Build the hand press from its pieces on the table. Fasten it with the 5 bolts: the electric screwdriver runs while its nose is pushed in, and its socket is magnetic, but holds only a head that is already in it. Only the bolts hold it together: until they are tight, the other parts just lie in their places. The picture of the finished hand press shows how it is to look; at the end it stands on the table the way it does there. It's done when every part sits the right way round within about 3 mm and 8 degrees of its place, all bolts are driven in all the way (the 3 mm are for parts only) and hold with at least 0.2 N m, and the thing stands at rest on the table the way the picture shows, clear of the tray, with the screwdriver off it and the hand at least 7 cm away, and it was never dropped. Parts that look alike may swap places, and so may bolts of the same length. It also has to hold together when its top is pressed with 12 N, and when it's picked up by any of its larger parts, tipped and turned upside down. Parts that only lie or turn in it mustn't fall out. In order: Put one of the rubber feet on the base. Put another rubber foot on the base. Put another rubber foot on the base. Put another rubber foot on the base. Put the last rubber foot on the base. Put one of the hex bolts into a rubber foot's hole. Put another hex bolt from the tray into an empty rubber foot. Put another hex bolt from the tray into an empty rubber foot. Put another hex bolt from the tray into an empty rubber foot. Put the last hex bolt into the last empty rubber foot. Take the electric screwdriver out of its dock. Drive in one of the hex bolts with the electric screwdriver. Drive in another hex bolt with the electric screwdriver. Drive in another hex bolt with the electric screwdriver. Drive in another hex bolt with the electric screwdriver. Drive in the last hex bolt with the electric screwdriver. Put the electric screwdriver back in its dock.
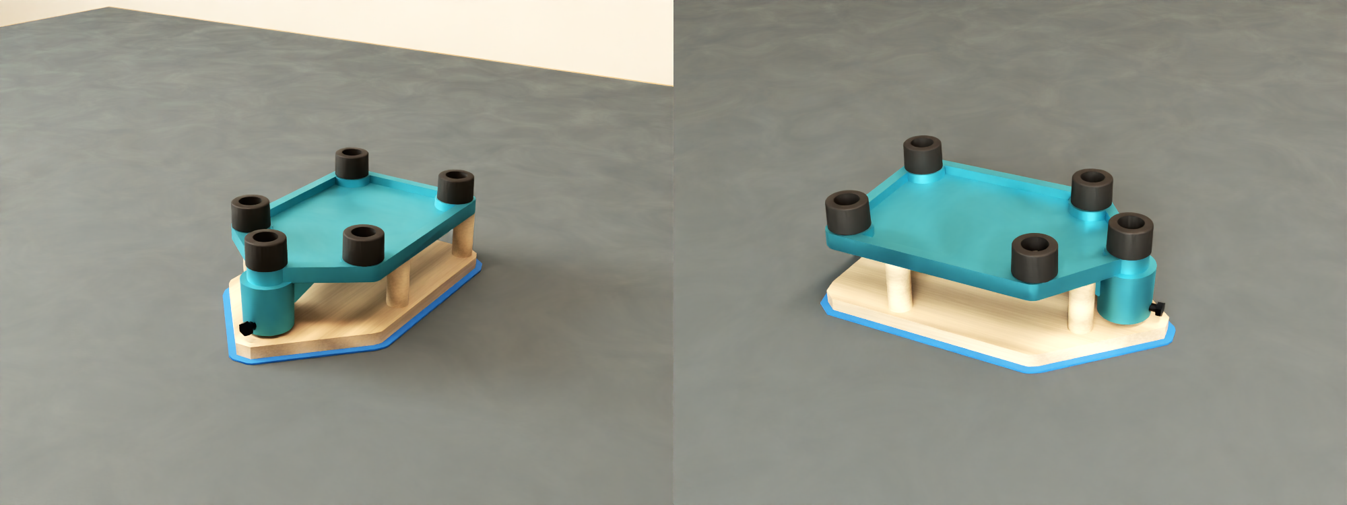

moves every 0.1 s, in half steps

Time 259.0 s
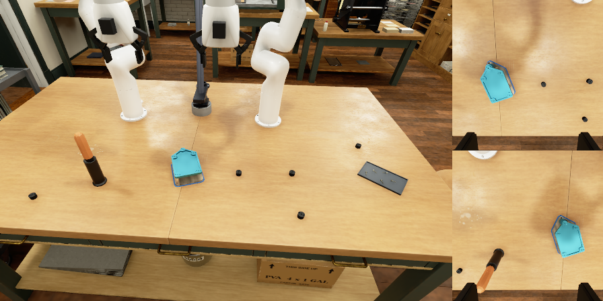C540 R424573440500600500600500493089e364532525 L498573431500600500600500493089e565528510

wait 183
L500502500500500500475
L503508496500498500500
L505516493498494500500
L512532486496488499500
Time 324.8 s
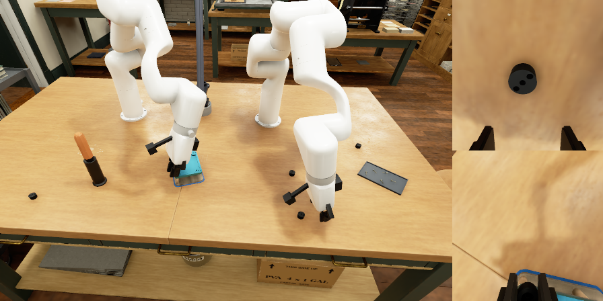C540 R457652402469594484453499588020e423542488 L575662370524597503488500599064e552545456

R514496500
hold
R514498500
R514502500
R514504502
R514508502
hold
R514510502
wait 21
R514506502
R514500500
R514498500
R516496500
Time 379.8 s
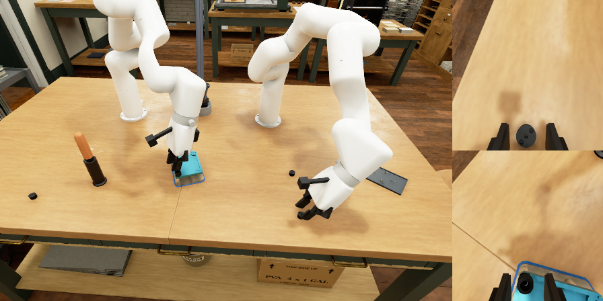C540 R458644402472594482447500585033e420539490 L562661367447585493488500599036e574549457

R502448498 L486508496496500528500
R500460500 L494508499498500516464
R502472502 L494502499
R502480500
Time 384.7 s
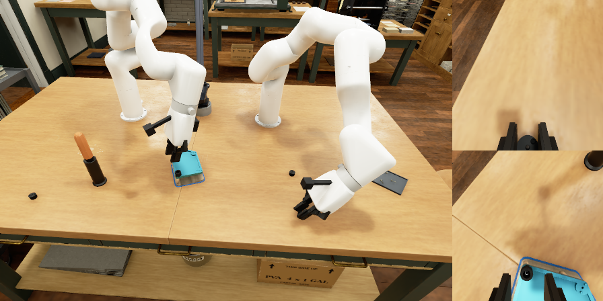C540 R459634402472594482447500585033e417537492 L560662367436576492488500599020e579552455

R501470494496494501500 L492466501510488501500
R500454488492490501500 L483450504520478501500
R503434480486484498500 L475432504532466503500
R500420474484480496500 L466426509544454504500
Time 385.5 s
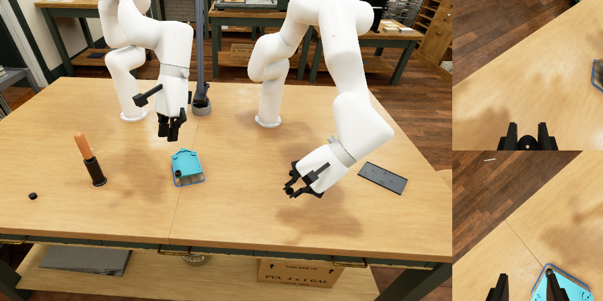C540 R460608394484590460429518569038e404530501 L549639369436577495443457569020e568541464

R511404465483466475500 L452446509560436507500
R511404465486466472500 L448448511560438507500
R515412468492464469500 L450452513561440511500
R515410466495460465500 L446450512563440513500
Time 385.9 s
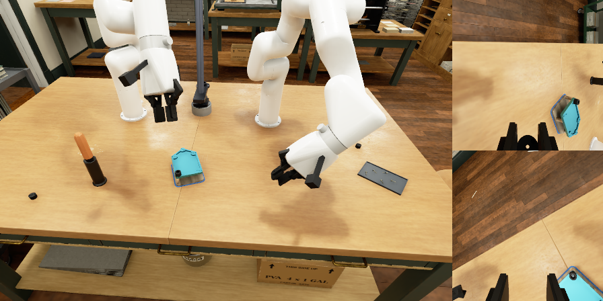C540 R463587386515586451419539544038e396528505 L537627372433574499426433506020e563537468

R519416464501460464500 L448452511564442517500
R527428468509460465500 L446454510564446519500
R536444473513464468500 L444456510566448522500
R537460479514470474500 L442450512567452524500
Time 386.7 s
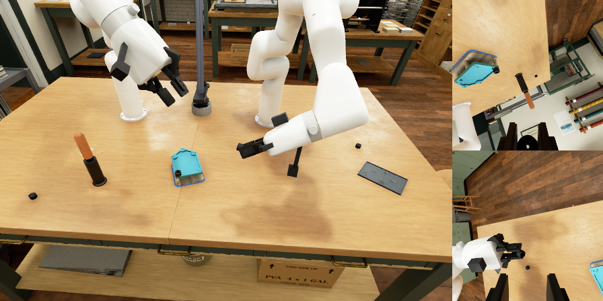C540 R473569378558577473425563518038e402531495 L513607377411545506477465409020e560536470

R500502498 L429444514573476541500
L425440513564484546500
L421436513552490548500
L421438513539496550500
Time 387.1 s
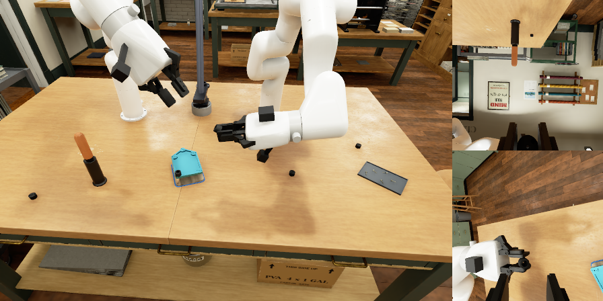C540 R473569378558577473425563519038e402532495 L497594379401513507494507400020e560537469

L432444510526500546500
L442450510513500538500
L463464505504498525500
L473478502502500514500
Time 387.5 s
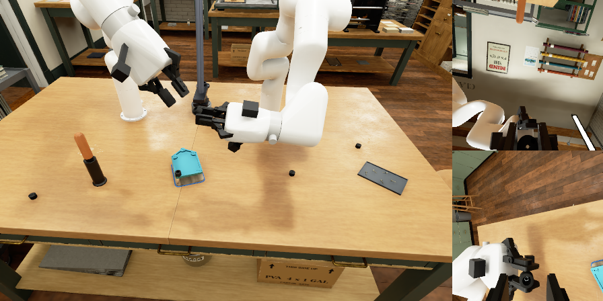C540 R473569378558577473425563519038e402532495 L485584381401486507490517402020e559538467

L488490500
L496496499500500502500
hold
hold
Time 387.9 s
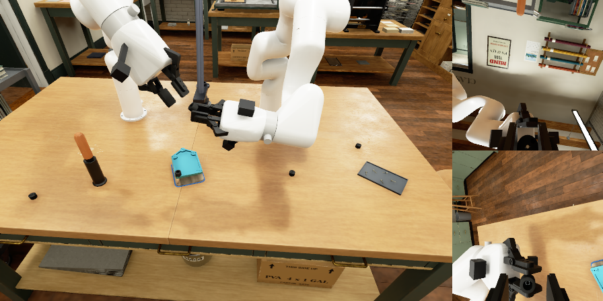C540 R473569378558577473425563519038e402532495 L484582381402483507490517402020e559538466

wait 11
R502502500500500500496
R506506501
R512514504
R518522505
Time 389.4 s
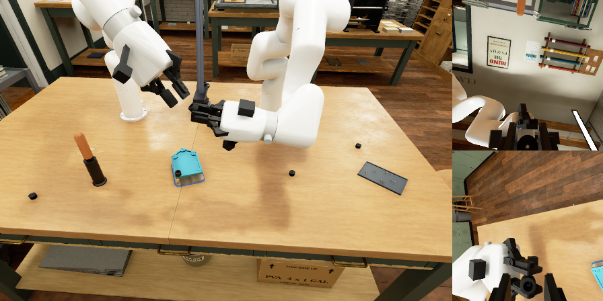C540 R474570378558577473425563519035e402532495 L484582381402483507490517402020e559538466

R521526505
R520524503
R518520505
R512514502
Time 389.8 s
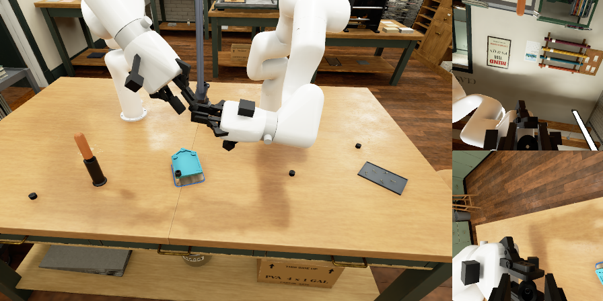C540 R478575379558577473425563519034e403532494 L484582381402483507490517402020e559538466

R508510501
R504504501
hold
R500502500500500500466
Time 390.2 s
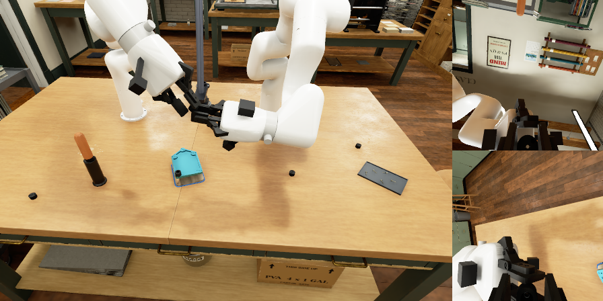C540 R479576379558577473425563519034e404532494 L484582381402483507490517402020e559538466

R500500500
hold
hold
hold
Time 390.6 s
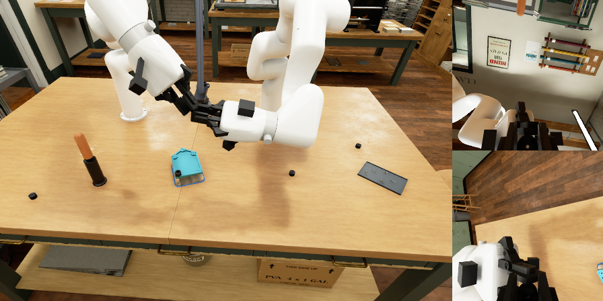C540 R479576379558577473425563519021e404532494 L484582381402483507490517402020e559538466

hold
hold
hold
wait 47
L500500500500500500519
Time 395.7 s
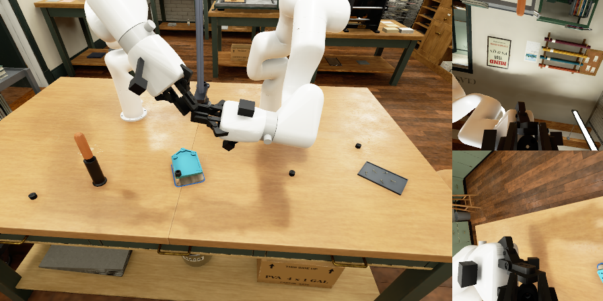C540 R479576379558577473425563519020e404532494 L484582381402483507490517402020e559538466

hold
hold
hold
L500500502
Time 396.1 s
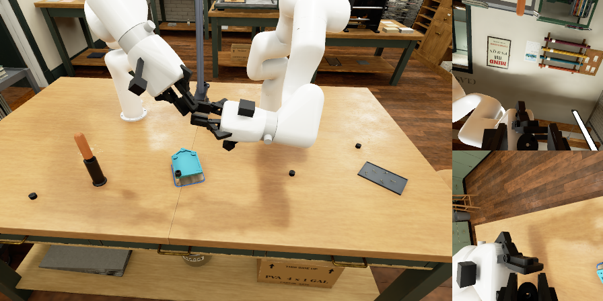C540 R479576379558577473425563519020e404532494 L484582381402483507490517402040e559538466

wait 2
L500500500
L500500500500500500524
L506504501498500500500
L512512502494498497500
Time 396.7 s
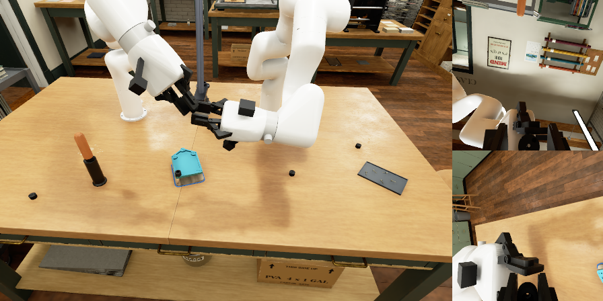C540 R479576379558577473425563519020e404532494 L485583382402483507490516402042e559538467

R495500503500496502500 L528526504487498494500
R489500508497488504500 L541536510475498488500
R479506517493474507500 L559550513462498480500
R472516528488460510500 L568558518447498472500
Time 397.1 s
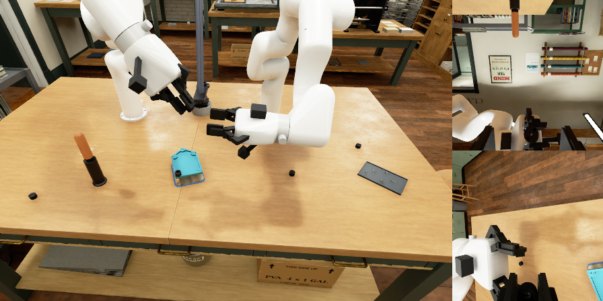C540 R477577381558578476422562510020e403532495 L492590383401493508492500400063e560537468

R468532542484442514500 L575562523434504468500
R464542549479428517500 L579560524426508465500
R468558556475420517500 L577560523425514463500
R472560556476420515500 L571556523427520461500
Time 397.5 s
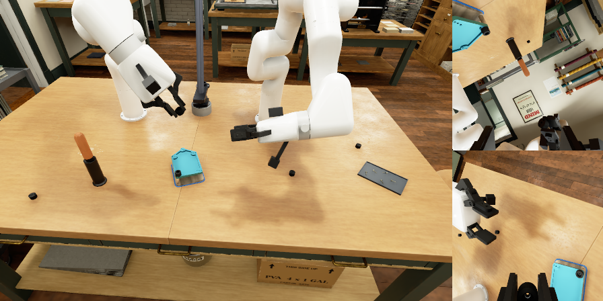C540 R469587392557582493424549457020e399531496 L510604389403524509480450416063e561535473

R473570559476418515500 L571556525427526461500
R473572561476416513500 L571552523427530461500
R473576559475416508500 L569552522429536461500
R477578557475416506500 L566550522433542462500
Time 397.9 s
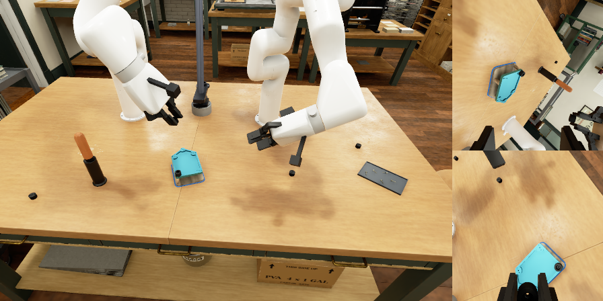C540 R464602404549587510462531413020e398530497 L525615394416554509447426459063e560532480

R477582557475416506500 L566552522437546460500
R478582555477418505500 L564550521441550461500
R480586554477418503500 L566548522445554462500
R480592556477418503500e514502502 L567548524447558460500
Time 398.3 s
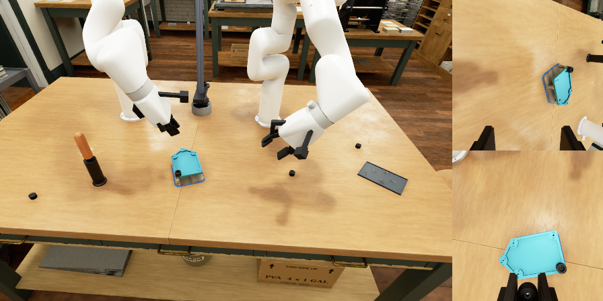C540 R459620416537591520518515403020e398530497 L539626398437578508423437514063e558530486

R482592552480424501500 L565548524453562461500
R483590544480430499500 L561548523457566461500
R484588538484440500500 L563550523463568460500
R489582533488450498500 L564550521468568459500
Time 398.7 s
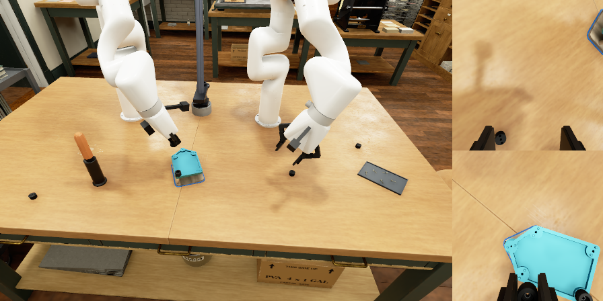C540 R456638425527593524561503421020e402531497 L553635403464593505430469564063e555528491

R491568521492466499500 L562552521472570457500
R494554515494478499500 L562552521476574458500
R497532506496488499500 L560552521484574457500
R498520502 L561556523488574456500
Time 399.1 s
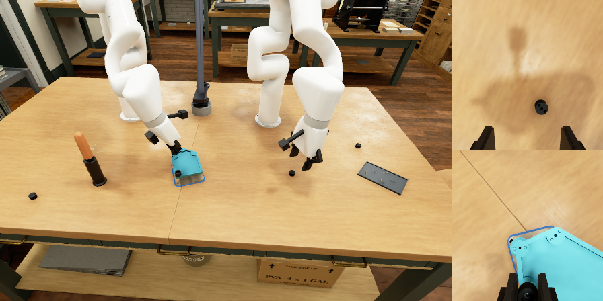C540 R455648428523594525572500431020e405532494 L566646407495600501469497595063e554528494

R498510500 L553560522494568459500
L549562521497562463500
L540558516500550470500
L529548510502536476500
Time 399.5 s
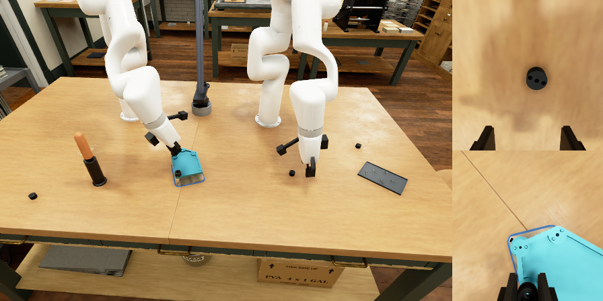C540 R455649428523594525572500431020e405533493 L576658410519598497510501600063e556529490

L515534506500522484500
L509524505501510492500
L504510501
hold
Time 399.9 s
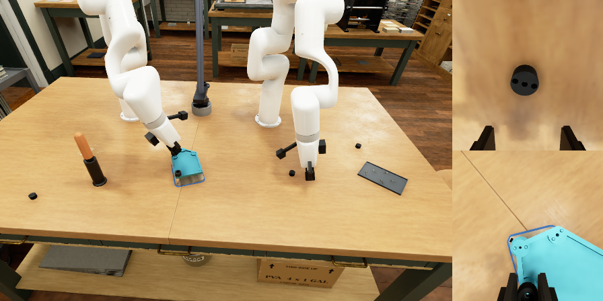C540 R455649428523594525572500431020e405533493 L578662411524597496517500599063e558530485

hold
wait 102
R500502500
R500506500
R500510500500498500500
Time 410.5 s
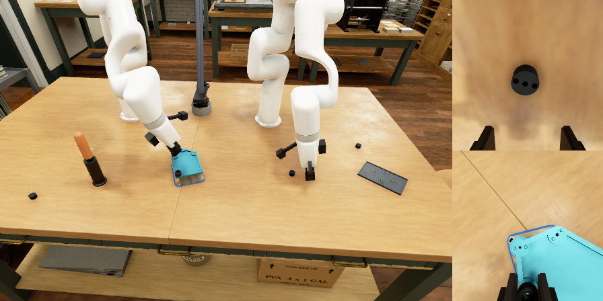C540 R455650428523594525572500431020e405533493 L578662411524597496517500599063e558530485

R500512500
R498512500
R498510500
R498508500
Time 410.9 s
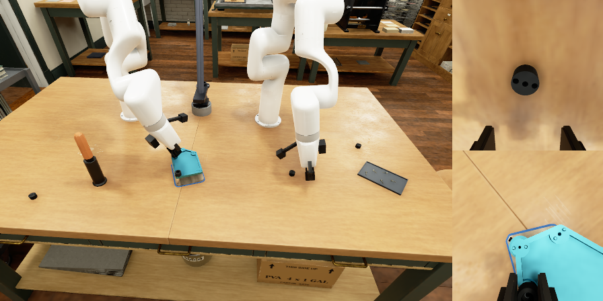C540 R454652427524594525573500432020e406533492 L578662411524597496517500599063e558530485

R498508502
hold
hold
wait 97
R498504502500500500515 L498500500500500500472
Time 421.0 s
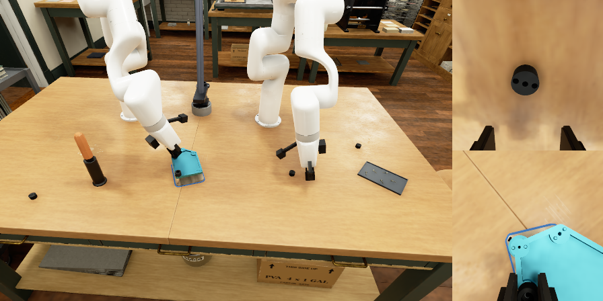C540 R454652427524594525573500432020e406533492 L578662411524597496517500599063e558530485

R498504502500500500513 L496498501499500504500
L490496501501502510500
L483494504505500523500
L473492504507500535500
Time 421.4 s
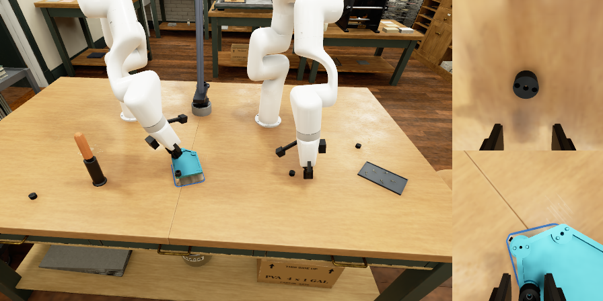C540 R454653428524594525573500432033e406533492 L575661412516599497517500599043e557529487

R502494500 L469492506511498552500
R502488500 L463494507512500567500
R500476500 L461500506513500577500e543514468
R500466500 L461504504511500576500
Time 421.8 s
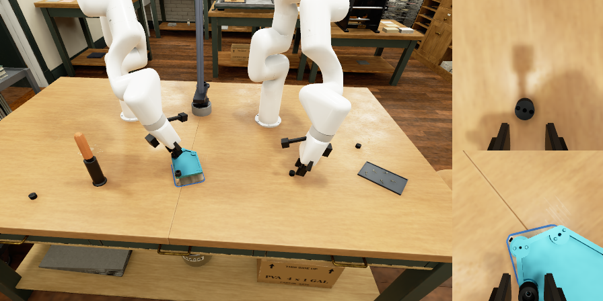C540 R454650428524594525573500432033e405533493 L568660413474596505517499599035e561530484

R500452498 L467504501510500568500
R502444500 L476506500508500554500
R500444500 L486508502507498537500
R500452500 L492510503505498521464
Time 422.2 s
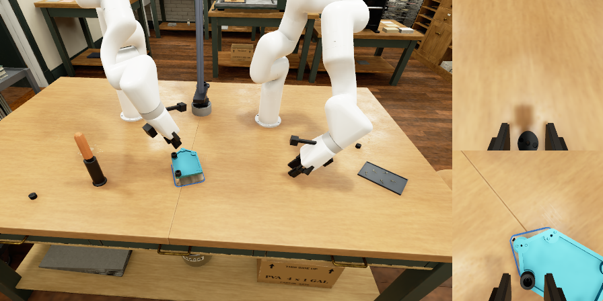C540 R455640428524594524573499432033e401531498 L563662413440579510517500599035e572536475

R498464500
R500474498
R500488500 L500500502500500502500
R500496500
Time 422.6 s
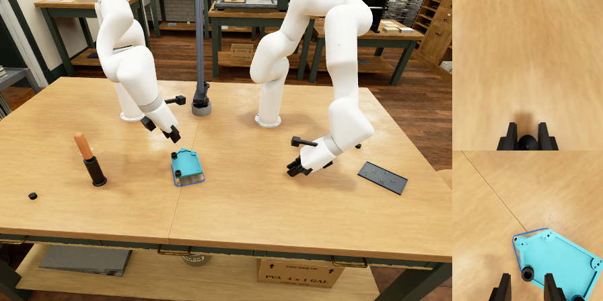C540 R454634428524594524573499432033e399530499 L563662413437577511517500599021e574537474

hold
L500500500
hold
hold
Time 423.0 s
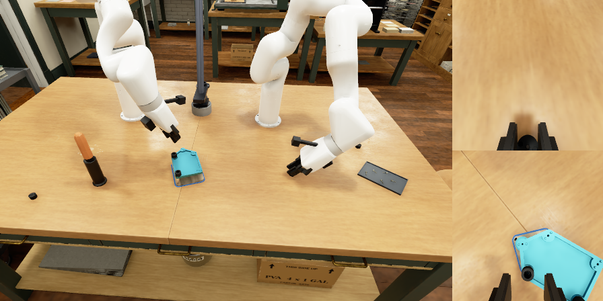C540 R454634427524594525573500432033e399530499 L562662414436576511517500599020e574537474

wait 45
R500498500500500500505
R500492498502504500500 L498492500502498500500
R501480492502512500500 L496480497504496501500
R503462482506526501500 L491462493512486502500
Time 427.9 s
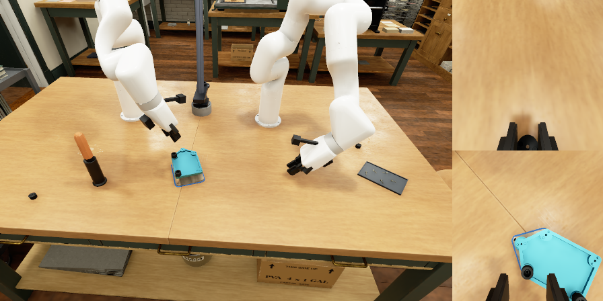C540 R455631426525594524569501427038e399530500 L562659413436576511514498599020e573536475

R504446472510540501500 L484446486521476505500
R506432460514556502500 L475430478535464507500
R507422453518568503500 L468424471545456511500
R510412445522580501500 L460422468557448512500
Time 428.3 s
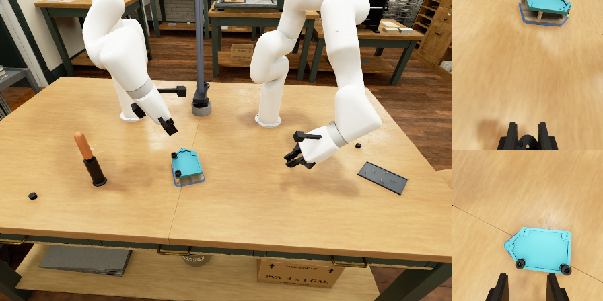C540 R456616418534592522532510406038e397529500 L556645408429570511487472595020e570534478

R512414445522582499500 L458430468563446513500
R512416443525584498500 L453434465567446514500
R513414441525584496500 L449438464569446514500
R510418443525584496500 L451444464569450514500
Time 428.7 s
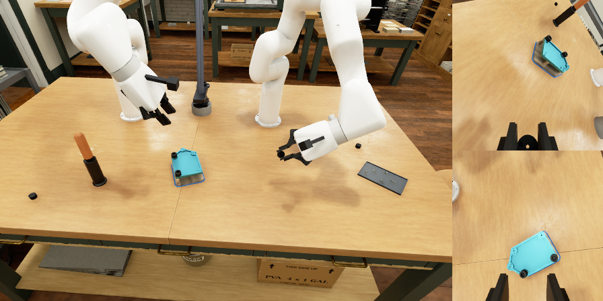C540 R459599406546588513473528408038e397530499 L546631401419557512460431560020e569534477

R514420443525584494500 L450448466571452514500
R516424444525582492500 L450450468573456515500
R519424440526584490500 L446448470577458515500
R521426440526582488500 L444450472579462516500
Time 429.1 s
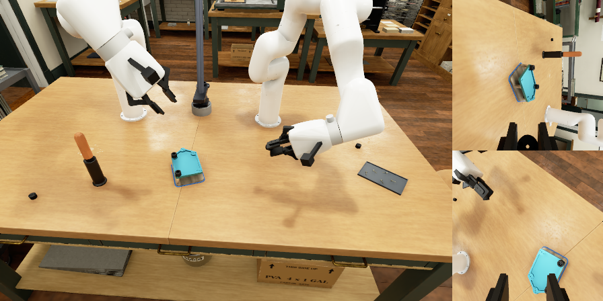C540 R461584395554584501434543438038e397530497 L537622395411545512456411511020e569536474

R523430439526582486500 L441450473581464516500
R527440443525580483500 L441452475579468514500
R532448446523578483500 L439450475581470514500
R535464455518566485500 L432452478583476516500
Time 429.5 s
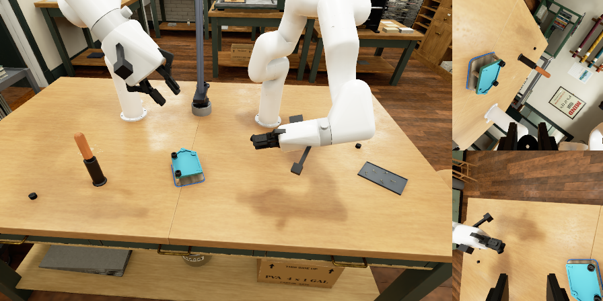C540 R468570382558579481419559498038e399531496 L523611390404527511472422444020e568537471

R534480464514552486500 L432450480584478518500e499506490
R528492478508534489500 L426448481586482519500
R518500490503518494500e514502504 L430448480582484518500
R507504495 L420446482582490520500
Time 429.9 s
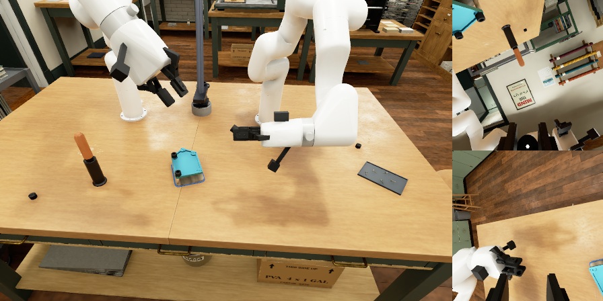C540 R472569378558577473425563519038e402532495 L508600385401507510489467406020e567538469

R506500501500502500500 L419444484578494520500
R498500498 L417442484568498520500
L419442484556500520500
L429450490538500518500
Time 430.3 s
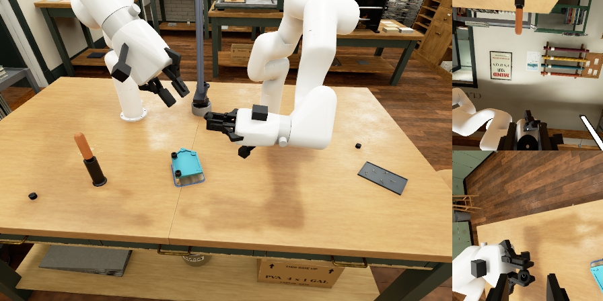C540 R473569378558577473425563519038e403532495 L493589383401491509491507401020e564538467

L447460492522498513500
L464472495511498510500
L478482499
L490492499
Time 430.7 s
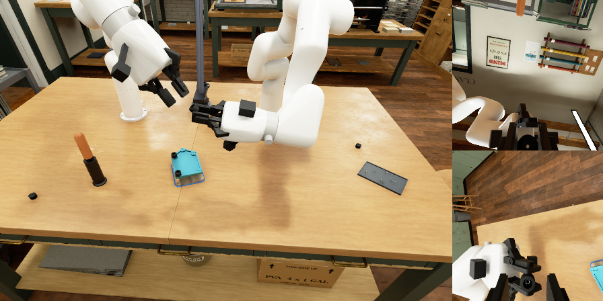C540 R473569378558577473425563519038e403532495 L484583381402483507490517402020e562538466

hold
hold
hold
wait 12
R502502500500500500496
